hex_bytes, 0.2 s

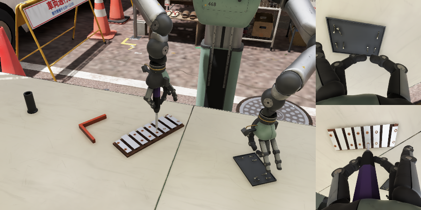R 2 640 975, 0 100 1, 75 -1 66, 21, tips 0 -22 144, 23 87 142, 0 17 145, -23 78 145. L 373 759 824, -6 100 -2, -32 0 95, 6, tips 0 12 129, 23 -102 129, 0 -11 131, -23 -102 129. Base. Camera 808, 0 56 83, 100 -1 0

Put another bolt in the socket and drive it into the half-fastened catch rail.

7FC802805800800800F23800800800800800800800800800800800800800800800800800800F3F800800800800800800800800800800800800800800800
